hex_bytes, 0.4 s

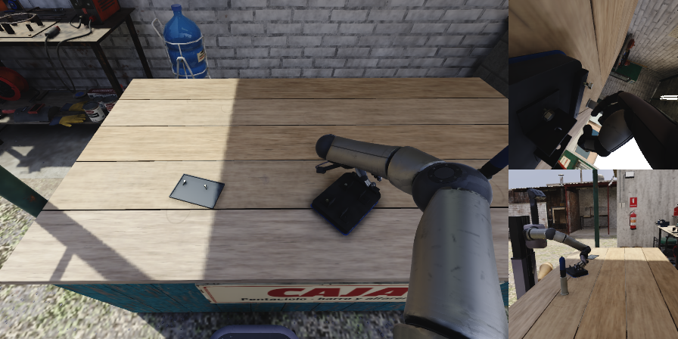R 366 524 384, 54 54 -64, 76 0 65, 10, tips 14 23 90, 15 55 92, 5 36 63, -8 34 55. Base. Head 0 50. Camera 580, 0 77 64, 100 0 0

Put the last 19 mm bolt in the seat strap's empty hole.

7D87FE7E57FC857804E43800800800800800800800800800800800800800800800800800
